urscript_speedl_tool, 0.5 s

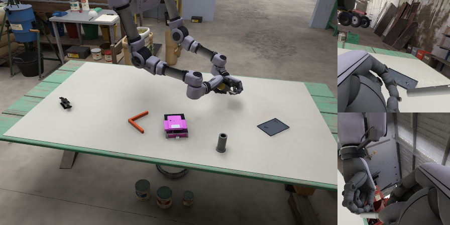R 321 661 1168, 82 56 15, 32 -66 68, 24, tips 14 25 124, 22 64 125, 5 64 125, -12 59 122, -31 59 109. L 399 735 1221, -6 55 -84, -95 22 21, 0, tips 15 -41 108, 21 -51 109, 5 -45 65, -12 -42 57, -28 -39 52. Base. Camera 827, 1 58 82, 100 -1 0

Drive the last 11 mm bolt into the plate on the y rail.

speedl(in_tool([0.000, 0.000, 0.000, 0.00, 0.00, 0.00]), a=5) # right
rq_move(232) # right
set_thumb([0.000, 0.000, 0.000]) # right
set_index([0.000, 0.000, 0.000]) # right
set_middle([0.000, 0.000, 0.000]) # right
set_ring([0.000, 0.000, 0.000]) # right
set_little([0.000, 0.000, 0.000]) # right
speedl(in_tool([0.003, -0.005, 0.010, 0.00, 0.02, -0.02]), a=5) # left
rq_move(254) # left
set_thumb([0.000, 0.000, 0.000]) # left
set_index([0.000, 0.000, 0.000]) # left
set_middle([0.000, 0.000, 0.000]) # left
set_ring([0.000, 0.000, 0.000]) # left
set_little([0.000, 0.000, 0.000]) # left
set_base([0.000, 0.000, 0.000])
